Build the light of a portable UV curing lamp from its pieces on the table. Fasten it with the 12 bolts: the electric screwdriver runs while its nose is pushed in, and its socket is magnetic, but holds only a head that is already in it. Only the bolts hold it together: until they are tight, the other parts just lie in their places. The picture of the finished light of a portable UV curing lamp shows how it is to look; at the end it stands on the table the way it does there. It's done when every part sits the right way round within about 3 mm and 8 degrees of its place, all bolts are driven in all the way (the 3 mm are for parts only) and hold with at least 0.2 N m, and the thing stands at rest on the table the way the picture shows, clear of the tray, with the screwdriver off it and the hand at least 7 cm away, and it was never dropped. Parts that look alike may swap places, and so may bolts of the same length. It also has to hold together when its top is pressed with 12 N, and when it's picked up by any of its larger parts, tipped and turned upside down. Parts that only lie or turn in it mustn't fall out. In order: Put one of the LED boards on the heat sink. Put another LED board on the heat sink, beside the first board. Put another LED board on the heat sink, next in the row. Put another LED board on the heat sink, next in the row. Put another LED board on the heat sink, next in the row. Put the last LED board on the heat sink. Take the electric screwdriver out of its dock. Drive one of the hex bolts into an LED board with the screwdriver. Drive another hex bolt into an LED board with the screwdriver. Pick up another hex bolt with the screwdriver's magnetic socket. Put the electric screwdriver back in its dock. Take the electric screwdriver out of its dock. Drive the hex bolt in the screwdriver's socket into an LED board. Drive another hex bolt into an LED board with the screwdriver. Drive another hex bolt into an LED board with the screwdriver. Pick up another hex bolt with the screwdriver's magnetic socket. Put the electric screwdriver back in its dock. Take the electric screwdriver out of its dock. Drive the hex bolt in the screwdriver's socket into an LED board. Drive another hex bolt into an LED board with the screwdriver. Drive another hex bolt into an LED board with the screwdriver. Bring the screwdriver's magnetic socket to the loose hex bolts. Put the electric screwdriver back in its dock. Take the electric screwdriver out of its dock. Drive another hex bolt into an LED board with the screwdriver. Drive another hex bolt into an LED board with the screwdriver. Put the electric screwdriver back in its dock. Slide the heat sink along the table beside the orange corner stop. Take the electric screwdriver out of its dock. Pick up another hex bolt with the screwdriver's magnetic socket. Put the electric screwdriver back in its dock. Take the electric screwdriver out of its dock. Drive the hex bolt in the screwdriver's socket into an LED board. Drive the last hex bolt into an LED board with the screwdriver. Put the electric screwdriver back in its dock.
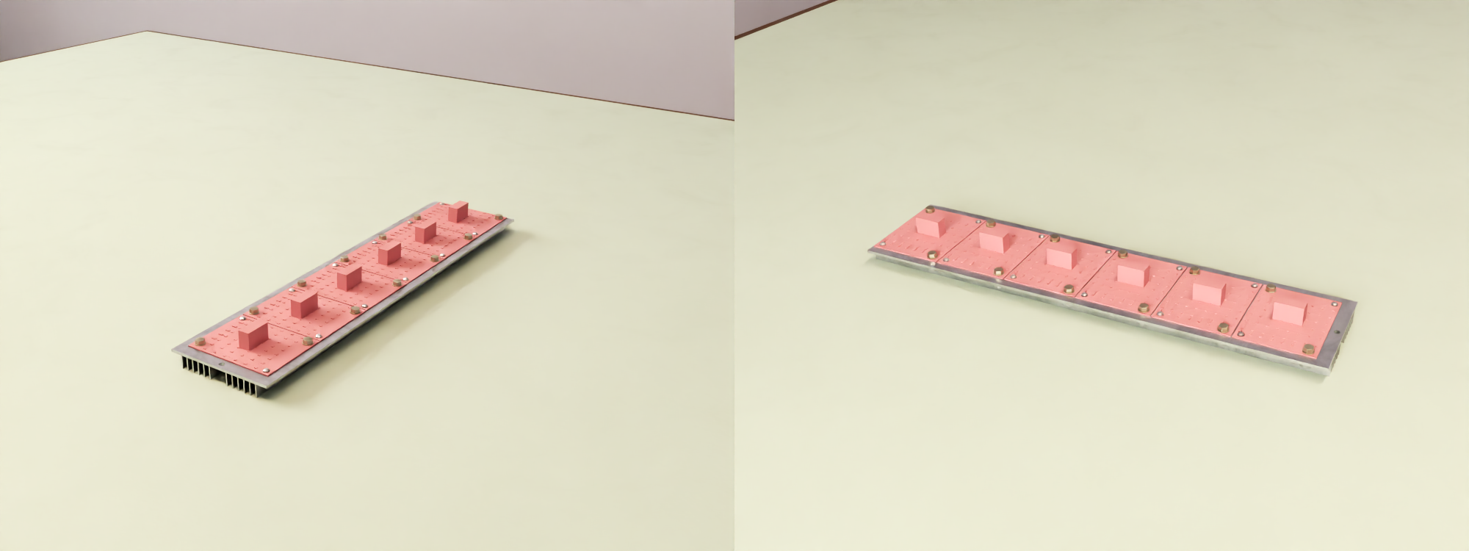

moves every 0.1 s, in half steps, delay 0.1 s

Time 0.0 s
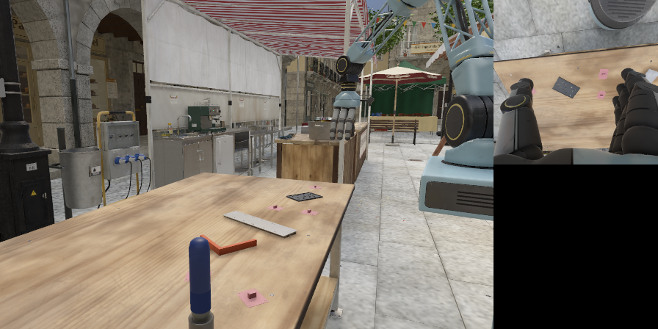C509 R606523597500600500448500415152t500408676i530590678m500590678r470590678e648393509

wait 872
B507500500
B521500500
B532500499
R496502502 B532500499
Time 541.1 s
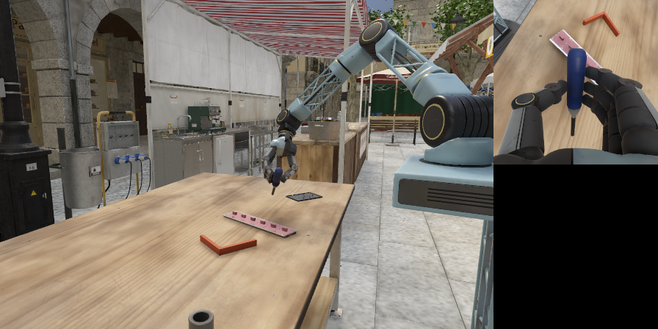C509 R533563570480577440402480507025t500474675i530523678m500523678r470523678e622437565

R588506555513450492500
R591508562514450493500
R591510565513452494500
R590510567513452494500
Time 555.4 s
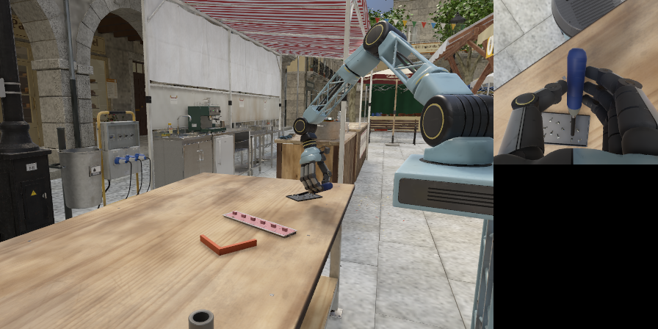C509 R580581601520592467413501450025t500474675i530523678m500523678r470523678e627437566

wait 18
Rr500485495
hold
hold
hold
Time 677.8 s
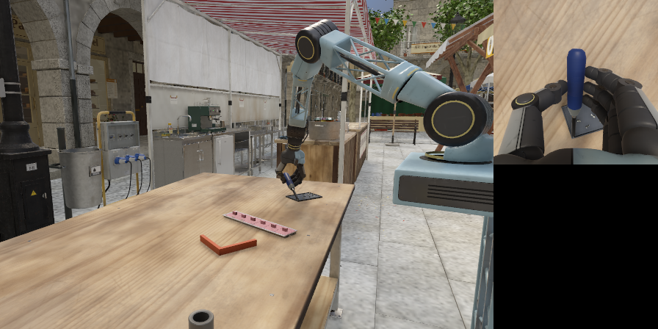C509 R554584651494593538599500516025t500474675i530523678m500523678r470523678e560442540

hold
hold
hold
R498500496
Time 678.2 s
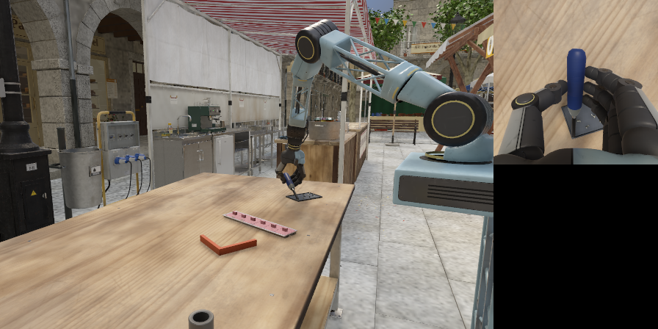C509 R554584651494593537599500516025t500474675i530523678m500523678r470523678e560442540

R498498499
R498494503
R497490508
R498484518
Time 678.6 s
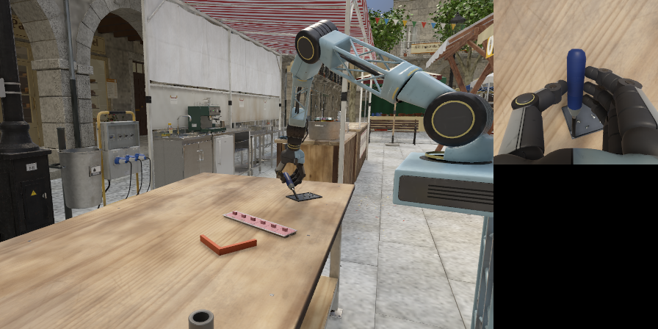C509 R554584652494593537599500516025t500474675i530523678m500523678r470523678e560443540

R499482523
R499484523
R497490515
R497494508
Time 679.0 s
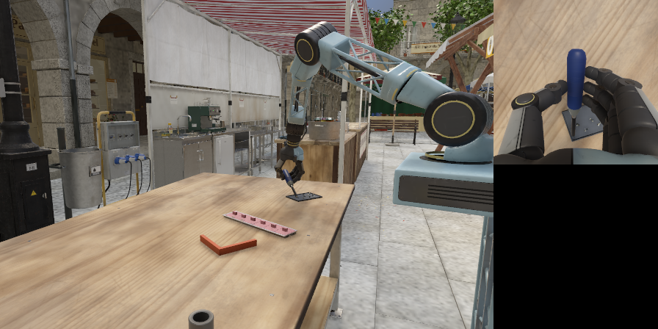C509 R553581656494593537599500516025t500474675i530523678m500523678r470523678e560444540

hold
hold
hold
hold
hold
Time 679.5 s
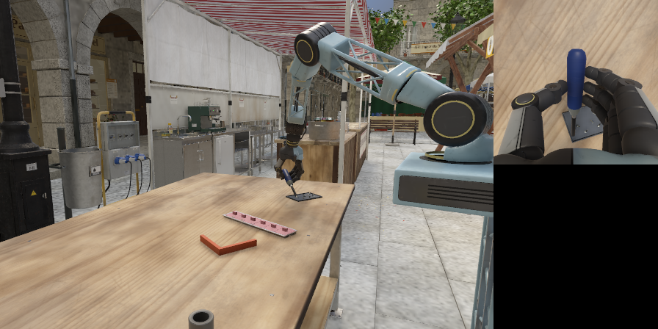C509 R553580657494592538599500516025t500474675i530523678m500523678r470523678e560444541

hold
hold
hold
hold
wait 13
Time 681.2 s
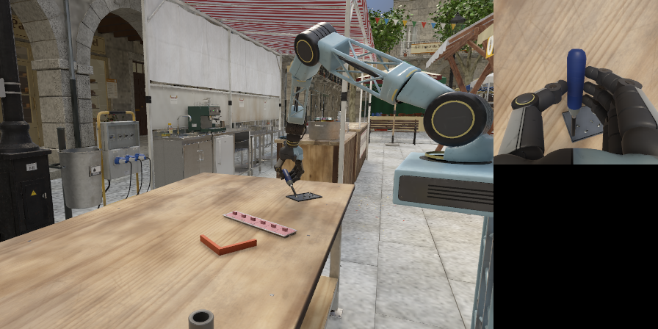C509 R553580657494592538599500516025t500474675i530523678m500523678r470523678e560444541

hold
hold
hold
hold
hold
hold
hold
hold
Rr500484494
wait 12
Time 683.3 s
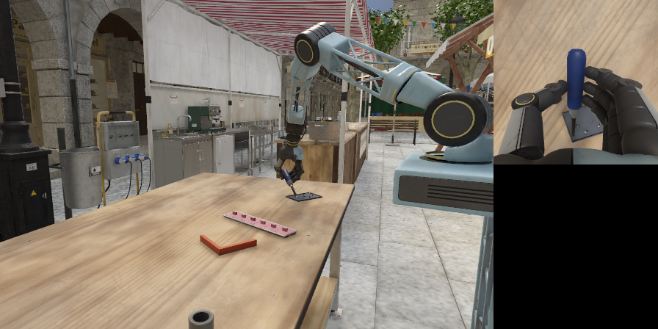C509 R553580657494592538599500516025t500474675i530523678m500523678r470523678e560444541

hold
hold
hold
hold
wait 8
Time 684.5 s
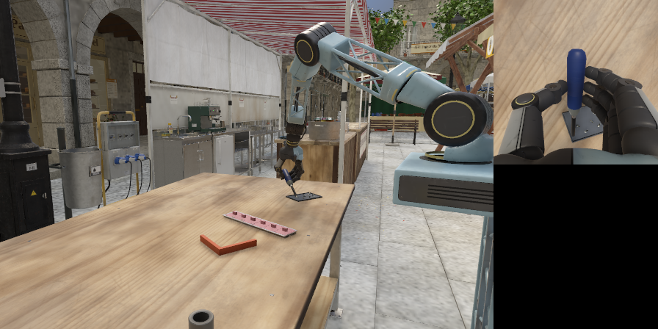C509 R553580657494592538599500516025t500474675i530523678m500523678r470523678e560444541

hold
hold
hold
hold
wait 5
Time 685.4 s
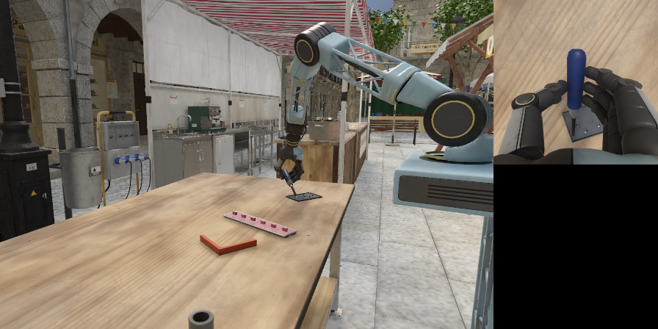C509 R553580657494592538599500516025t500474675i530523678m500523678r470523678e560444541

hold
hold
hold
hold
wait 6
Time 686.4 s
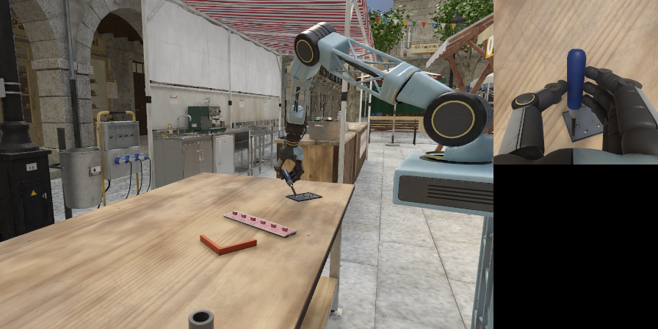C509 R553580657494592538599500516025t500474675i530523678m500523678r470523678e560444541

hold
hold
hold
hold
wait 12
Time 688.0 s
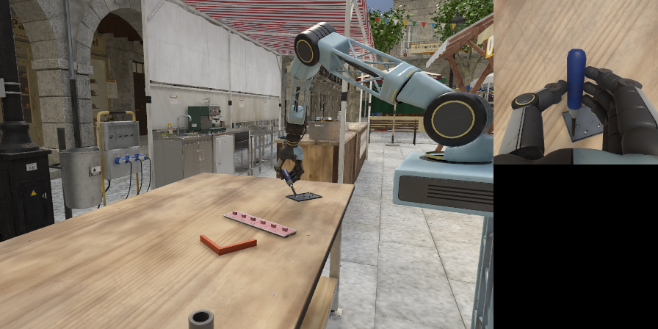C509 R553580657494592538599500516025t500474675i530523678m500523678r470523678e560444541

hold
hold
hold
hold
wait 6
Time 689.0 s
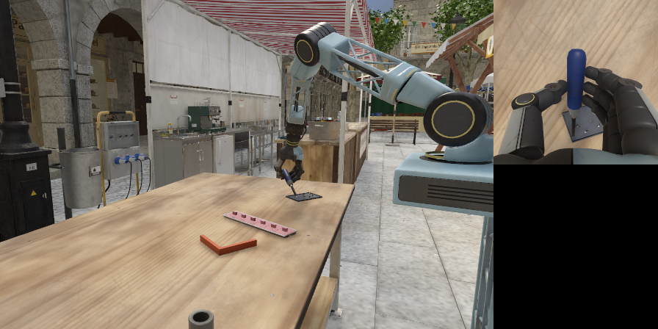C509 R553580657494592538599500516025t500474675i530523678m500523678r470523678e560444541

hold
hold
hold
hold
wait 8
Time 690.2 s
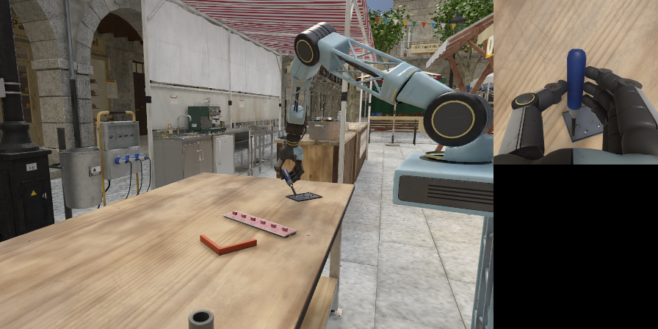C509 R553580657494592538599500516025t500474675i530523678m500523678r470523678e560444541

hold
hold
hold
hold
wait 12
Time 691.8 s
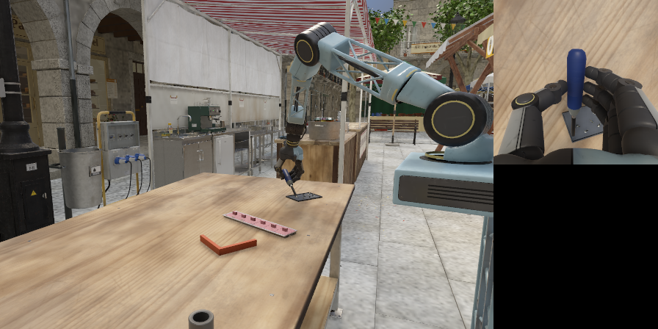C509 R553580657494592538599500516025t500474675i530523678m500523678r470523678e560444541

hold
hold
hold
hold
hold
hold
Rm500486495
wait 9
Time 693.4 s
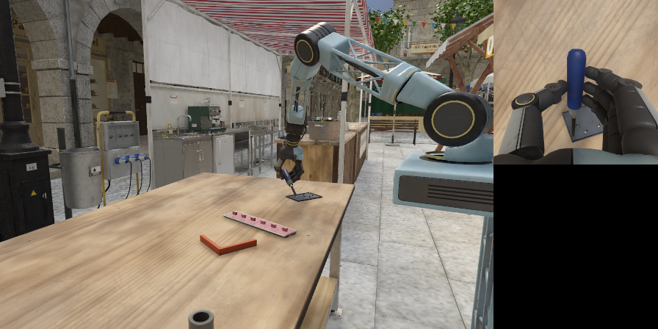C509 R553580657494592538599500516025t500474675i530523678m500523678r470523678e560444541

hold
hold
hold
hold
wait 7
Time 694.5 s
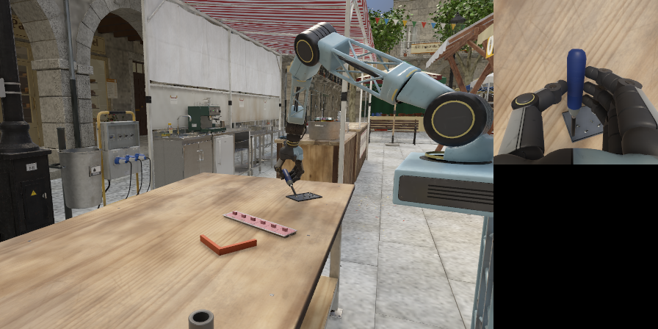C509 R553580657494592538599500516025t500474675i530523678m500523678r470523678e560444541

hold
hold
hold
hold
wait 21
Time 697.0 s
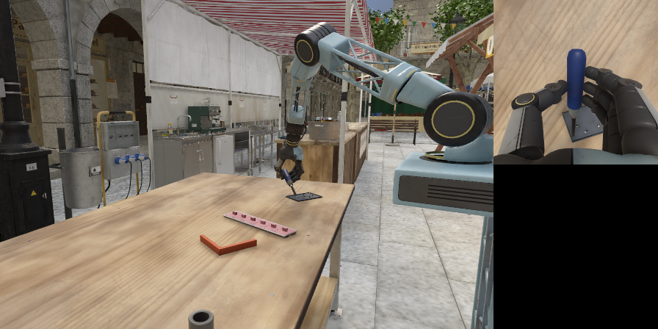C509 R553580657494592538599500516025t500474675i530523678m500523678r470523678e560444541

hold
hold
hold
hold
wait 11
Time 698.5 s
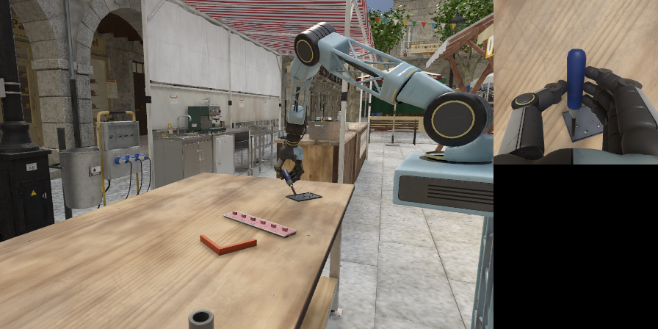C509 R553580657494592538599500516025t500474675i530523678m500523678r470523678e560444541

hold
hold
hold
hold
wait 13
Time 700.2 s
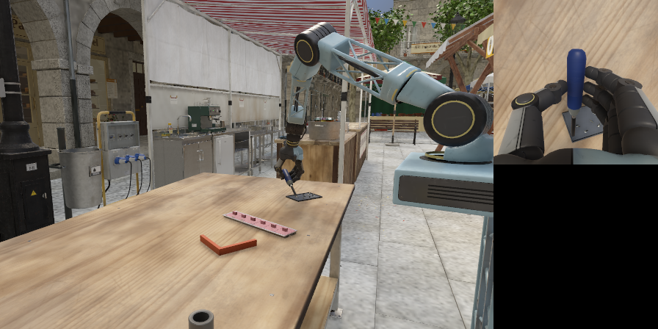C509 R553580657494592538599500516025t500474675i530523678m500523678r470523678e560444541

hold
hold
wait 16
R501496498
R499494497
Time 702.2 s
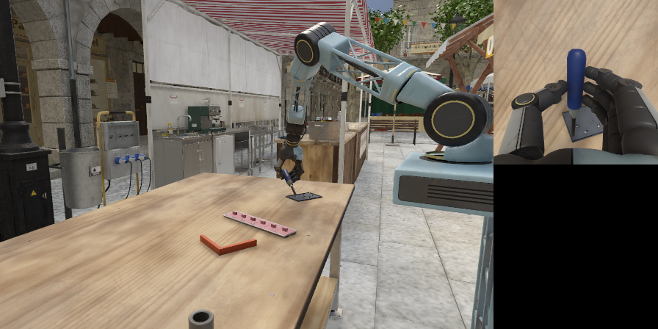C509 R553580657494592538599500516025t500474675i530523678m500523678r470523678e560444541

R497482498500498500500
R491466496500496500500
R481442492500494500500
R468422486500492500500
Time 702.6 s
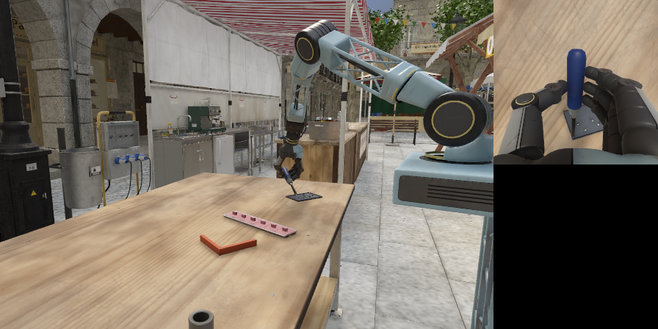C509 R552577657494592538599500517025t500474675i530523678m500523678r470523678e560442539

R460410481500490500500
R456412476502486501500
R448426463503480499500e501454451
R437444447503474499500
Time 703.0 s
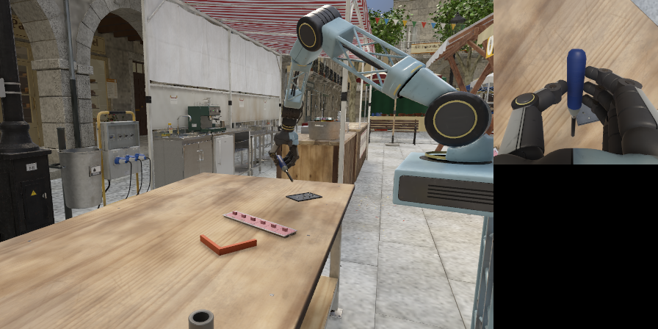C509 R544560653490592538597500525025t500474675i530523678m500523678r470523678e560432531

R426466434502470501500
R421482431503466502500
R420494428503464502500
R419496423501462503500
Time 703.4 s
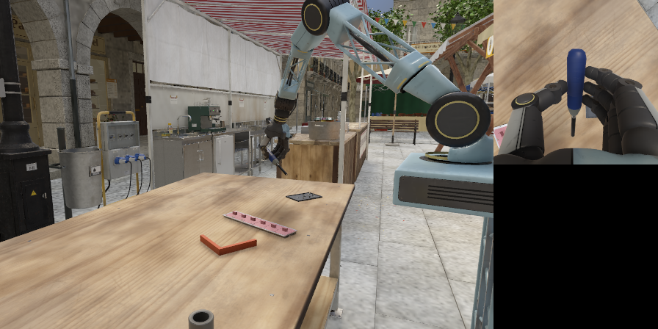C509 R529552640482591537589499545025t500474675i530523678m500523678r470523678e563423522

R424496419501462503500
R428494417502464504500
R430492413502464504500
R431490412502462504500
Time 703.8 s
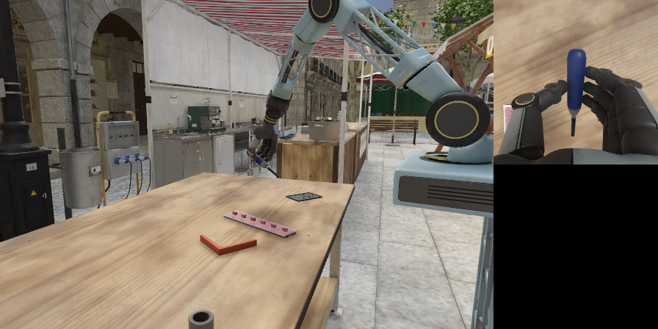C509 R511551623470590533573499568025t500474675i530523678m500523678r470523678e568416518

R433488408502462504500
R436488405499464504500
R439486403499464504500
R444488403499462504500
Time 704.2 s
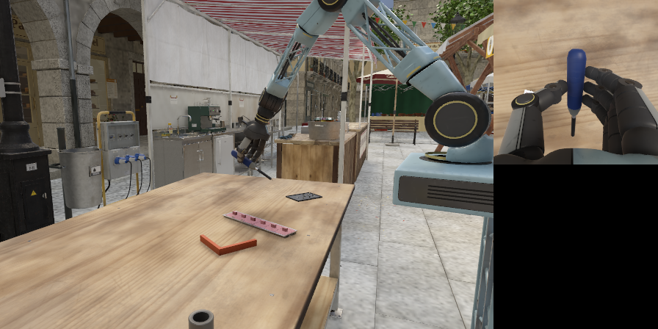C509 R497549603460588525552499585025t500474675i530523678m500523678r470523678e573411515

R444492403499460504500e516488498
R444496406499460504500
R446498404499462504500
R453494404499462504500
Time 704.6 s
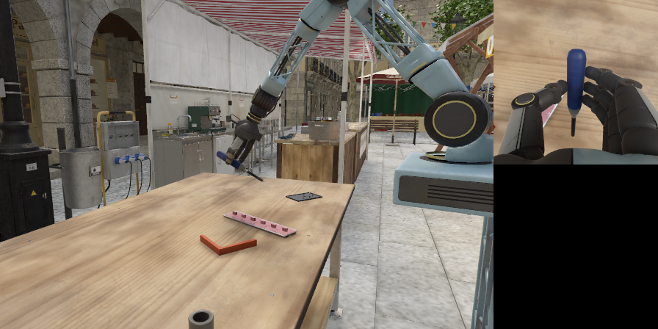C509 R484548582452587513526499597025t500474675i530523678m500523678r470523678e577408514

R457492402498460506500
R458492400497460505500
R463498399497460505500
R468500393498458503500
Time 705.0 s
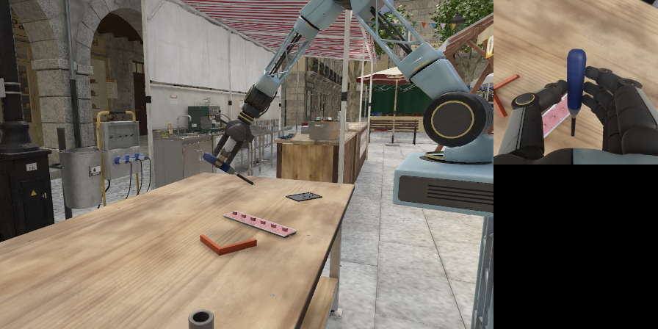C509 R474547560448585499497500600025t500474675i530523678m500523678r470523678e579407515

R469498391497456505500
R466494391497456505500
R468494395497456505500
R470494392497454505500
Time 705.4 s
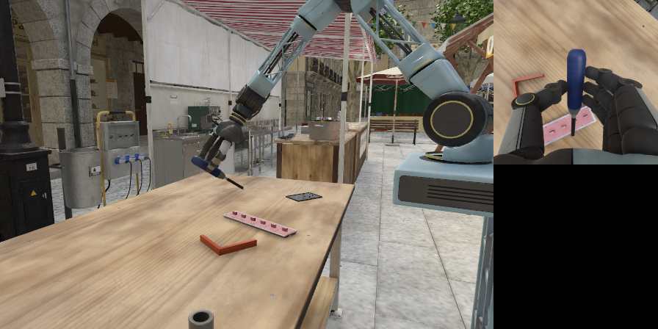C509 R467547536448583481466500594025t500474675i530523678m500523678r470523678e578408516

R475494393497454505500
R477492394495452504500
R478490395495450504500
R480492396493448503500
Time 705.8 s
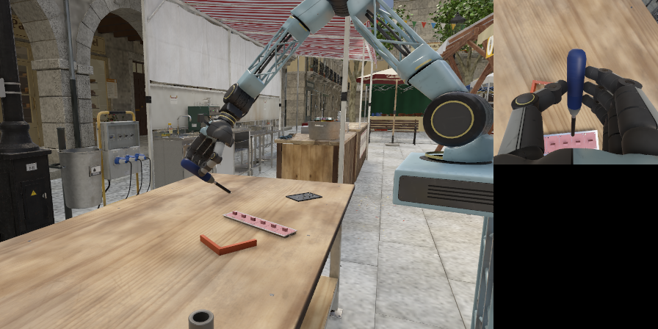C509 R461545513455581463436500577025t500474675i530523678m500523678r470523678e574411516

R484492396492450504500
R489488397492452504500
R500486397489458505500e471520493
R512484402485464505500
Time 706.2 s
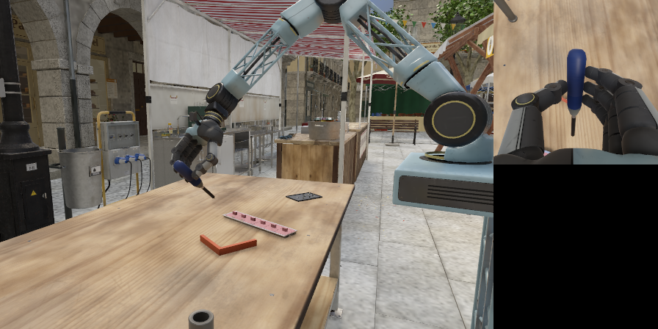C509 R458544489470578445412500548025t500474675i530523678m500523678r470523678e567416516

R522484402482472505500
R525484407482478505500
R529482404480480506500
R529482404478480505500
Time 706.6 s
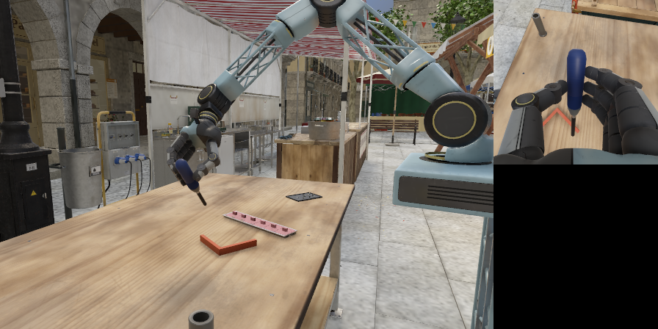C509 R462540468481570431404500527025t500474675i530523678m500523678r470523678e564418516

R530482407479480503500
R529484409479480503500
R526484414477480502500
R522486419478480500500
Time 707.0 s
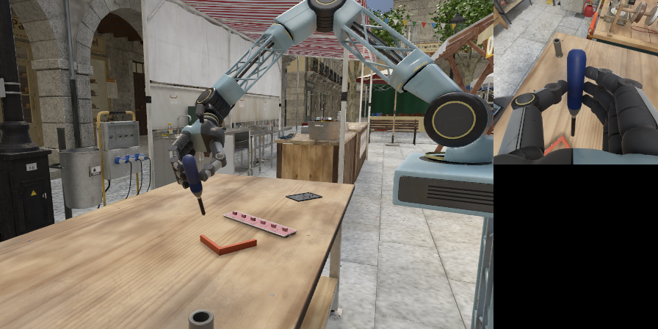C509 R468537447490558419401500512025t500474675i530523678m500523678r470523678e562421518

R519490419478482500500m500487496
R518492414479480498500
R514492416479480498500
R513492418479480498500
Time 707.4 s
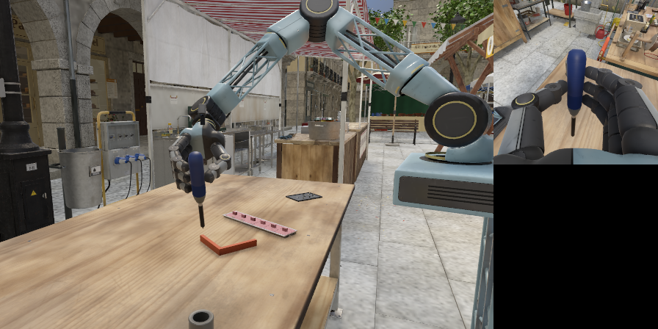C509 R473534428503545411400501497025t500474675i530523678m500523678r470523678e555429520

R514492416478482497500
R511492414479482496500
R507492413479480496500e445554474
R506494415479480496500
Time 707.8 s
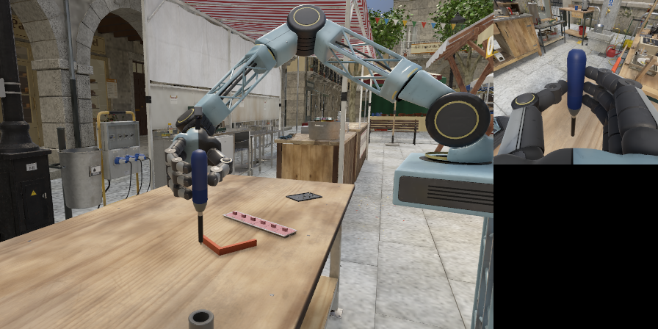C509 R476532410517531407402501482025t500474675i530523678m500523678r470523678e545440518

R504496414479482496500
R506498415480482494500
R504500414481482492500
R502500413481482492500
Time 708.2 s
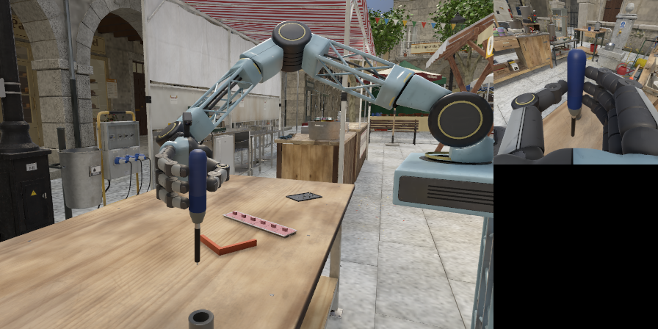C509 R477531391532516407405501468025t500474675i530523678m500523678r470523678e533453510

R502504420483484493500
R503508430486486496500
R505512448491490496500
R507514464493494496500
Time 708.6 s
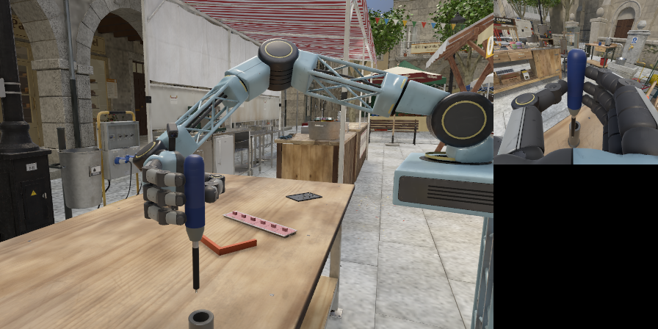C509 R478532374544503410410501456025t500474675i530523678m500523678r470523678e522468499

R507508483
R504504493
hold
hold
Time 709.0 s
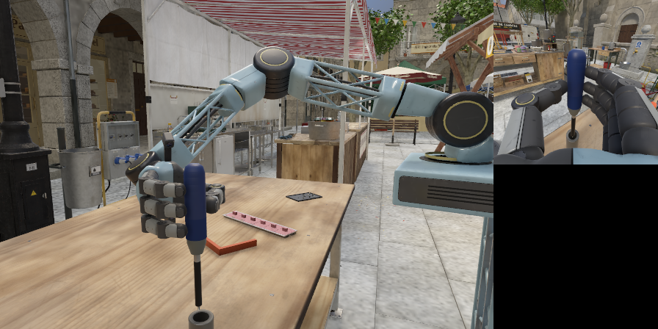C509 R479534369547500412412501453025t500474675i530523678m500523678r470523678e520473495

hold
hold
R500498500
hold
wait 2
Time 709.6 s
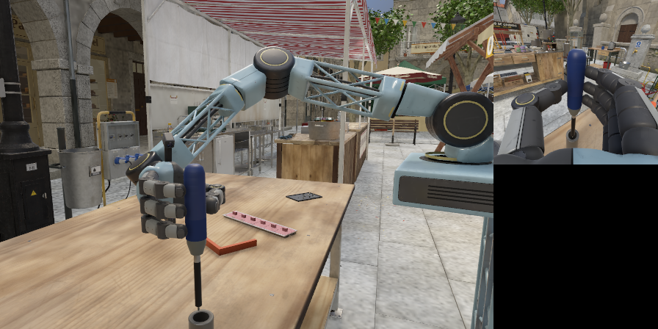C509 R479535369547500412412501453025t500474675i530523678m500523678r470523678e520473495

hold
hold
hold
hold
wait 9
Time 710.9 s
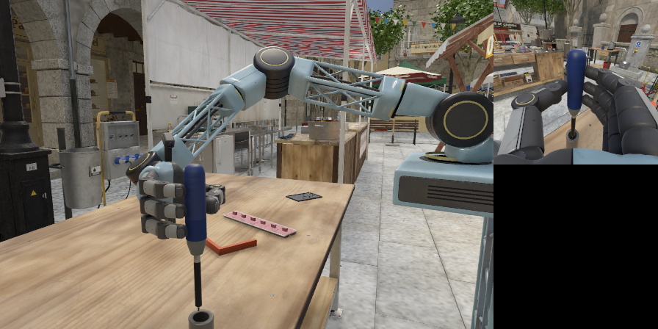C509 R479535369547500412412501453025t500474675i530523678m500523678r470523678e520473495

hold
hold
hold
hold
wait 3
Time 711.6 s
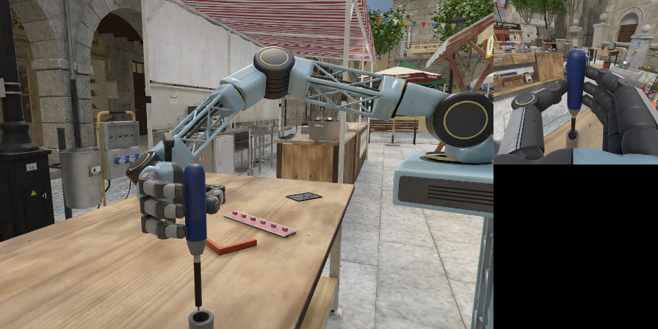C509 R479535369547500412412501453025t500474675i530523678m500523678r470523678e520473495

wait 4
R503500499
R505504496
R505514492
R507528490
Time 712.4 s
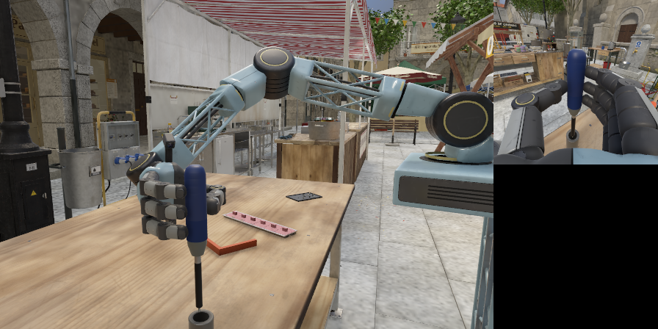C509 R479535369547500412412501453025t500474675i530523678m500523678r470523678e519473495

R505548492
R505564496
R504572501
R503572502e488548490
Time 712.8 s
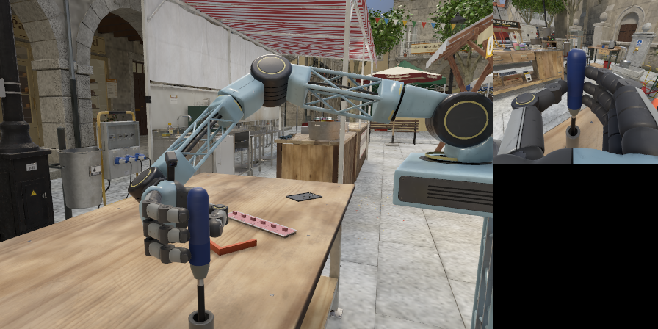C509 R480545367547500412412501453025t500474675i530523678m500523678r470523678e517480494

R499562502
R498548499
R500530500
R502518501
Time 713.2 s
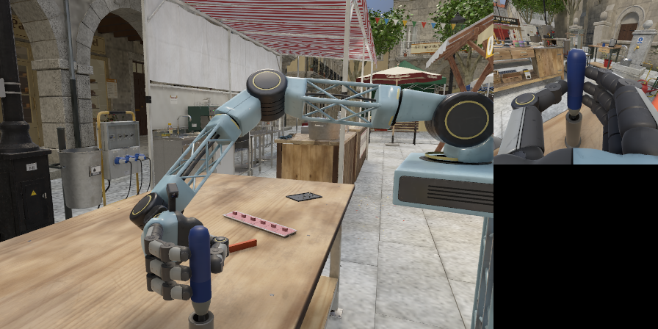C509 R480559367547500412412501453025t500474675i530523678m500523678r470523678e515489492

R502510501
R501504498
R501500498
Rr500485495
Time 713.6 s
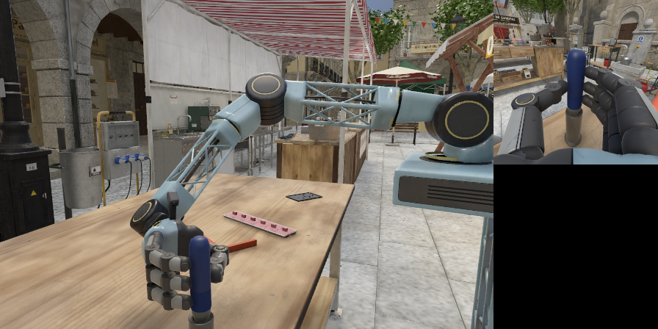C509 R480562367547500412412501453025t500474675i530523678m500523678r470523678e515491492

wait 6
Rt500516494i500491497m500491497r500490497
Rt500504499i500498499m500498499r500498499
Rt500499500i500501500m500501500r500501500
hold
Rt500499500i500501500m500501500r500501500
Rm500501500
Rt500497500i500504500m500504500r500503500
